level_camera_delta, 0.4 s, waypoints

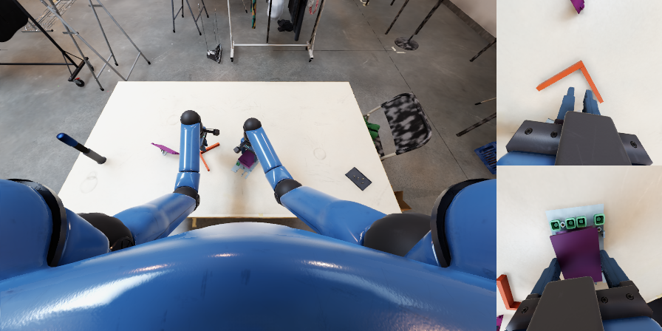R 9 779 454, -4 100 -5, 80 0 -60, 75. L -233 735 480, -1 100 7, 16 -7 99, 20. Base. Head 0 63. Camera 821, 0 89 45, 100 0 0

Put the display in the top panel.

R498503500500500500490 L501500500 B500500500 E501500
